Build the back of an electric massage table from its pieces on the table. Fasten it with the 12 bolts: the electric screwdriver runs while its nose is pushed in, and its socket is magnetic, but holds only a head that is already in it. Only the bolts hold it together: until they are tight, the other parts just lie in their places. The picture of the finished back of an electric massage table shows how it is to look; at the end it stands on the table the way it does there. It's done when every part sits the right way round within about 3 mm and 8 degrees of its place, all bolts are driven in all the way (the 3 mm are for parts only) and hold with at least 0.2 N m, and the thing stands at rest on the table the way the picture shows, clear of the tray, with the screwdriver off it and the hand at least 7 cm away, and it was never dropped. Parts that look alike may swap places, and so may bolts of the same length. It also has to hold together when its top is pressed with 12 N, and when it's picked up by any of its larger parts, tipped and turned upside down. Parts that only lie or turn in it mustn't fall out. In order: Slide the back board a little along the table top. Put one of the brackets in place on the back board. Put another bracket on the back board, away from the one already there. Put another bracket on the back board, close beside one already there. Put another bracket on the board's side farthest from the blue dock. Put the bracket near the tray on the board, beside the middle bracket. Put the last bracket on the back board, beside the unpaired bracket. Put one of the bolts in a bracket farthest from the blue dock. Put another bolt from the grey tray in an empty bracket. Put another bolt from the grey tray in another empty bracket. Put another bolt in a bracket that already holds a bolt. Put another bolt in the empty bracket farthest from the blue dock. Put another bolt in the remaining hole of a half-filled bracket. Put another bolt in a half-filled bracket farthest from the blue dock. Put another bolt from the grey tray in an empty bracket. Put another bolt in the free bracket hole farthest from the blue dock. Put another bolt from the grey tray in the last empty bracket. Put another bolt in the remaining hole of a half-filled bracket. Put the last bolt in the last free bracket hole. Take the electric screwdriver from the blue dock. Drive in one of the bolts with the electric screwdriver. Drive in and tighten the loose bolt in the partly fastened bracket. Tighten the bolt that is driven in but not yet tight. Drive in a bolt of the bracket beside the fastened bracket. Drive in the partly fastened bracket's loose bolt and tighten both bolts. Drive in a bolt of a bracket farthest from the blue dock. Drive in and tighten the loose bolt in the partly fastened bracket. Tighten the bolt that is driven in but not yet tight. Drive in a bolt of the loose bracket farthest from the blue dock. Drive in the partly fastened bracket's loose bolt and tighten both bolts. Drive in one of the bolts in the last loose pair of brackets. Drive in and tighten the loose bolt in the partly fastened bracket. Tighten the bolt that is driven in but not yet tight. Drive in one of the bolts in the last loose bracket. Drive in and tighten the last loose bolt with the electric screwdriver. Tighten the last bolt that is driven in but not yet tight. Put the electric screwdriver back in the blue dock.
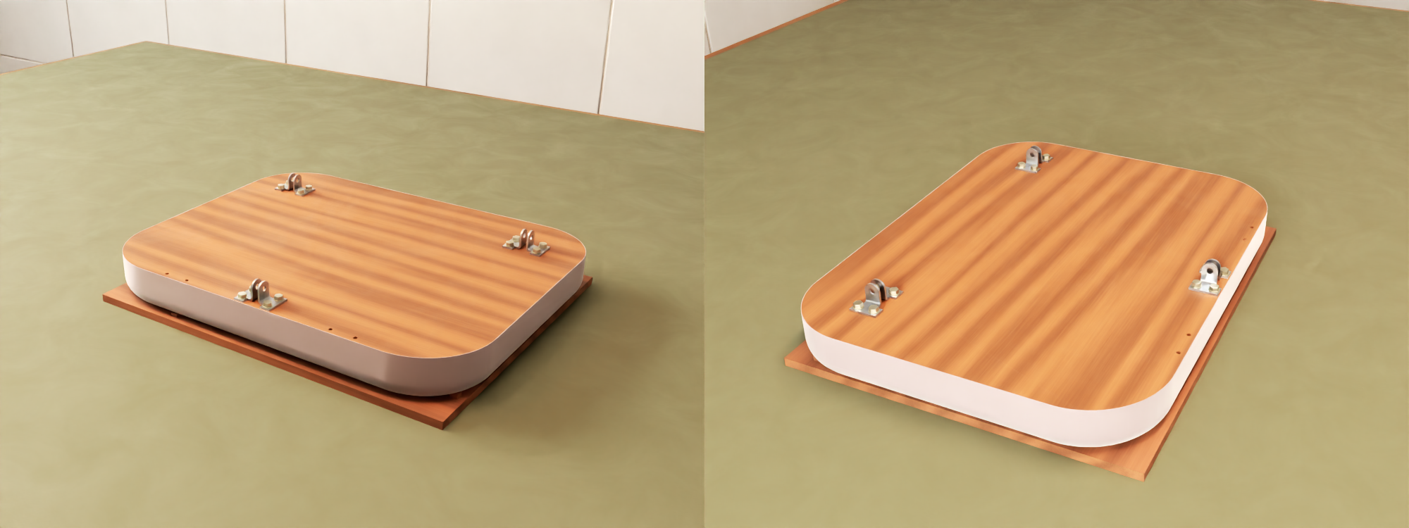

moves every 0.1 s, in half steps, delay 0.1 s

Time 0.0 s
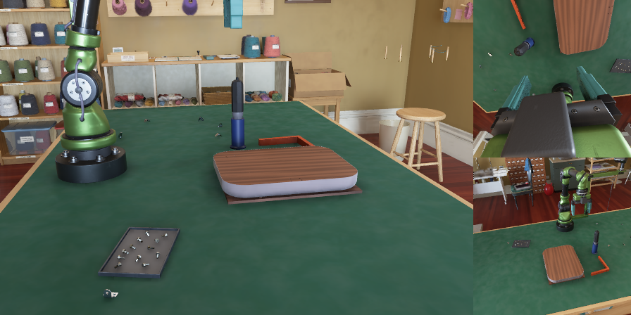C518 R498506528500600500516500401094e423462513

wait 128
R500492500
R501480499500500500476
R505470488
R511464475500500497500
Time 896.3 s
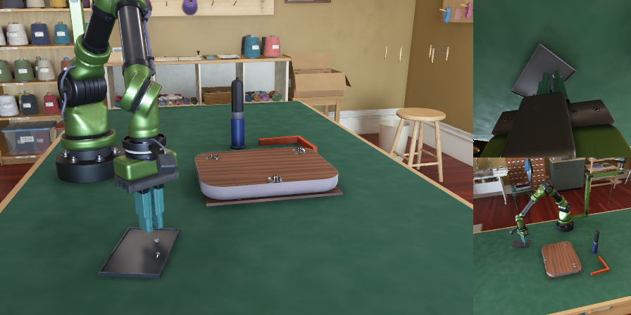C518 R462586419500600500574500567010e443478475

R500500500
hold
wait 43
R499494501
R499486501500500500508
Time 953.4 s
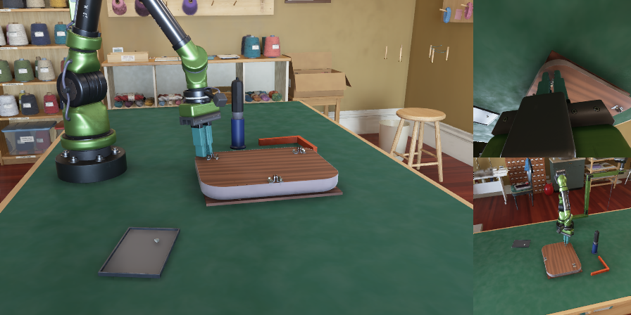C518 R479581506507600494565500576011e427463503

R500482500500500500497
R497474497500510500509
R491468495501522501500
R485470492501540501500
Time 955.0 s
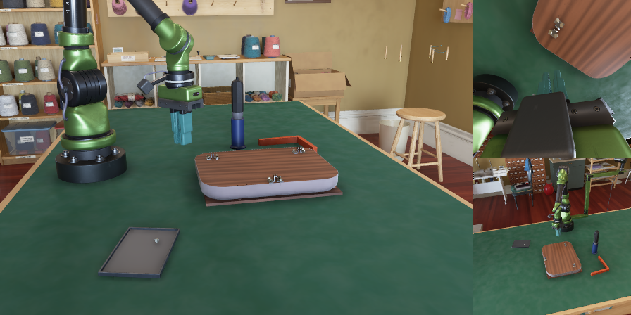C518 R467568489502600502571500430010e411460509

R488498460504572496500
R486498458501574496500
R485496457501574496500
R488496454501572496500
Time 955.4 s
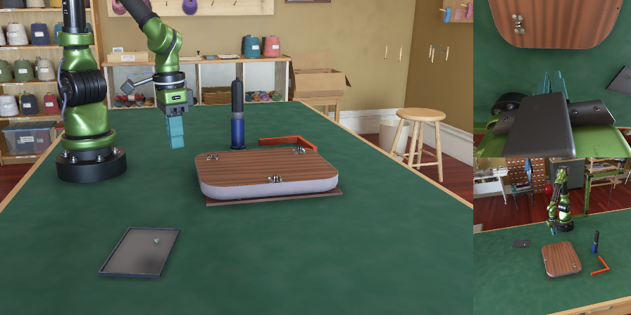C518 R465568480506600501524500403010e410460509

R489498450500572494500
R488500451500574494500
R485500454498574496500
R485502457498574496500
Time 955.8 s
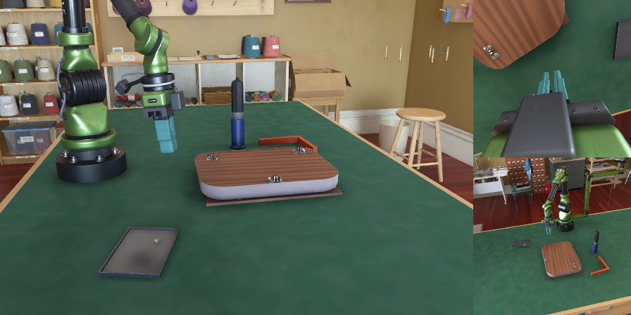C518 R462567470509600497470500405010e410460509

R486502458499572499500
R484502456499572499500
R485502451499574499500
R485504451499574499500
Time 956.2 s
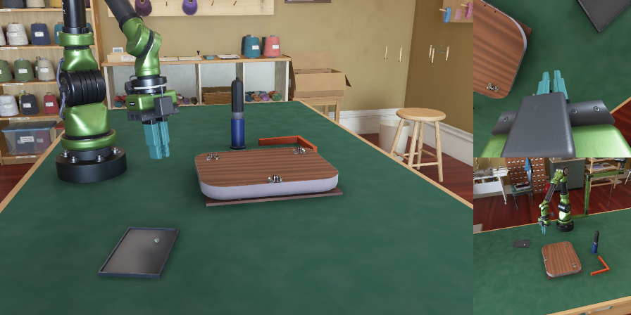C518 R459568460508599491425500434010e411460506

R486506453500574500500
R489506455500574500500
R491504459500574500500
R491504462501574501500
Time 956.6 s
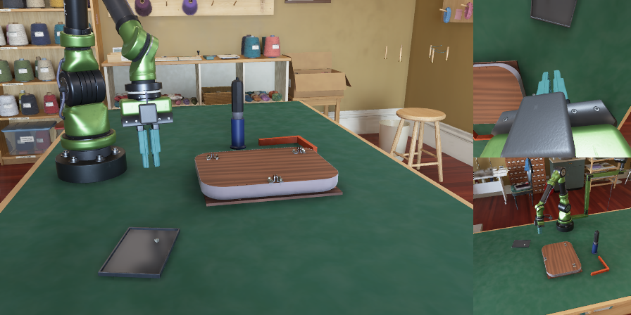C518 R456569451502599489401500483010e415461501

R490506464503574500500
R490508464503574500500e529508477
R491506462503574500500
R494506465501574499500
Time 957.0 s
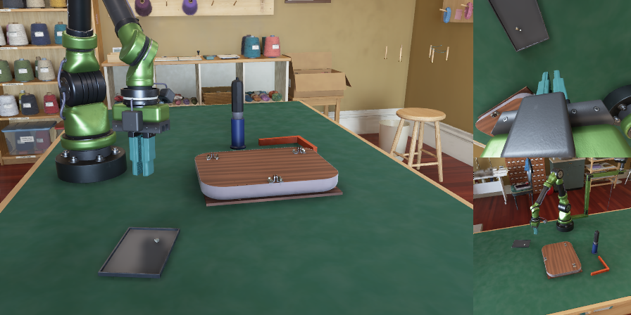C518 R454570443496600492407500537010e421463495

R493510466503574497500
R494510468503572497500
R495510466503574497500
R500510467501574496500
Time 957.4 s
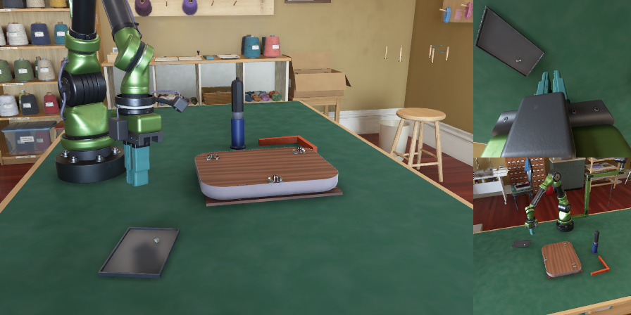C518 R453572436495600497441500580010e426465490

R501512469501572496500
R504512471501572496500
R506514473501574496500
R508514473498574496500
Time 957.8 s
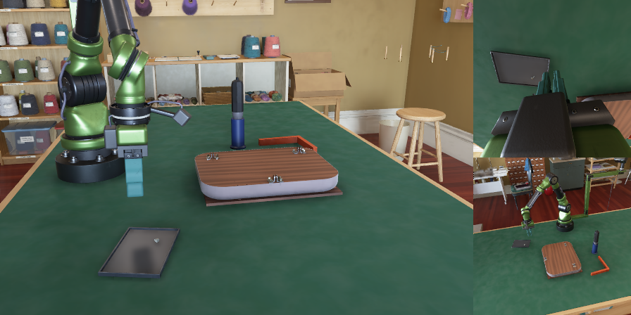C518 R453575429497600500491500600010e431468485

R511514473498572496500
R514518475500572497500
R516522477500570497500
R517522481499564499500
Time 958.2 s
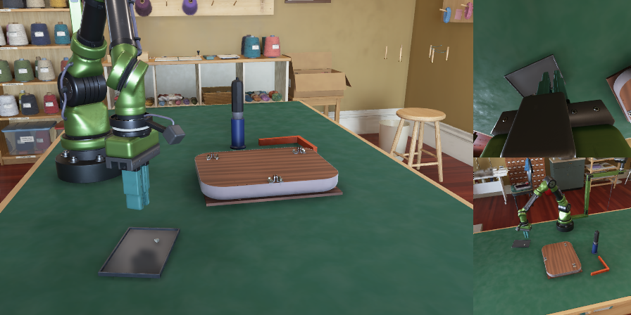C518 R456579424499600501543500590010e438473481

R519520485499558499500
R519518488499550499500
R518518489499542499500
R514520491500532500500
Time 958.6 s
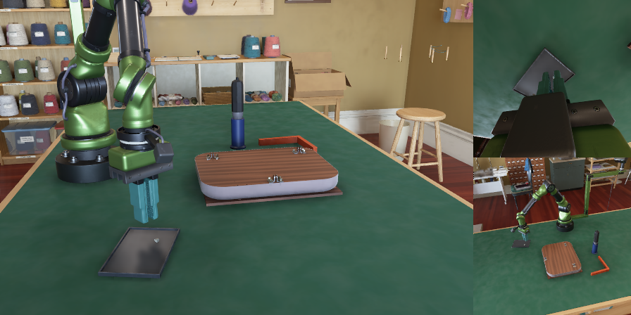C518 R460583421500600500574500567010e444477479

R510520495500522500500
R507514498500514500500
hold
hold
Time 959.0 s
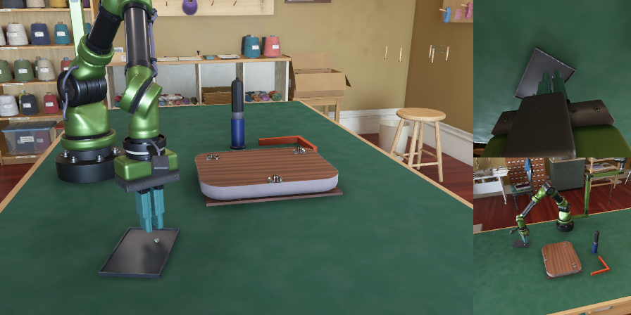C518 R462586420500600500581500558010e447479478

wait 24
R499502499
R500506497500498500500
R500510497500496500500
R499512499500496500500
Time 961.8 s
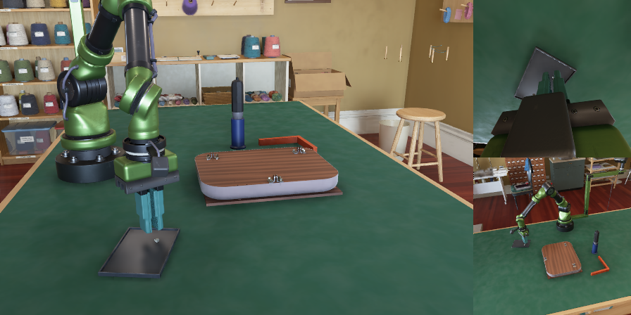C518 R462587420500600500581500559010e447480477

R499512499500496500500
R500512500
R500510500
R500508500
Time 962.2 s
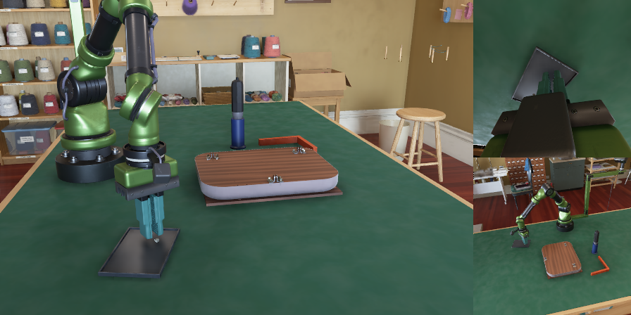C518 R462590420500600500579500561010e448481476

R500506500
R500504500
R499504499
R500504500
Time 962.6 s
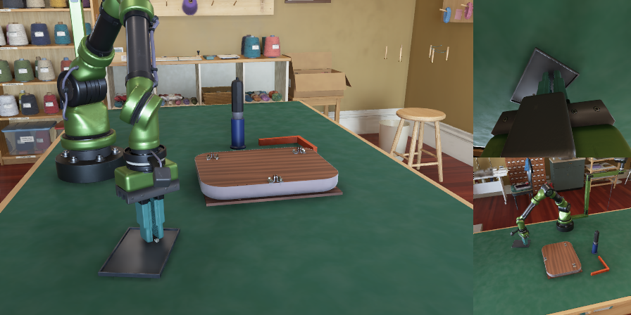C518 R462591420500600500579500561010e448481476

hold
R500502503
hold
hold
